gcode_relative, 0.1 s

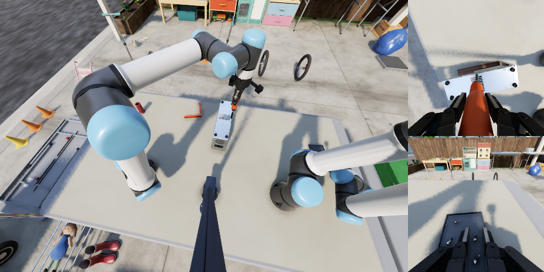R 345 -701 38, 88 2 -47, 2 -100 0, 22. L 428 -65 329, 0 -1 -100, -97 26 -1, 42. Camera -95 12 846, 48 9 -87, 18 -98 0

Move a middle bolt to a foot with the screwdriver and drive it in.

T2 G91 G1 X-0.4 Y0.8 Z0.1 A0.0 B0.0 C0.0 S32.6
